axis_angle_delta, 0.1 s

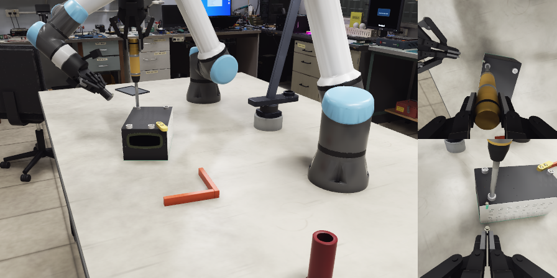R 527 -162 140, -61 45 -65, 56 83 5, 2. L 441 -91 303, 0 0 -100, -97 25 0, 30. Camera 755 1112 471, -40 -84 -36, -91 42 1

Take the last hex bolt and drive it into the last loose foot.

right position: 0.3 5.4 0.6; rotation: 0.47 0.83 -0.29 6.8; gripper: 0.0
left position: 0.0 0.0 -0.1; gripper: 0.0
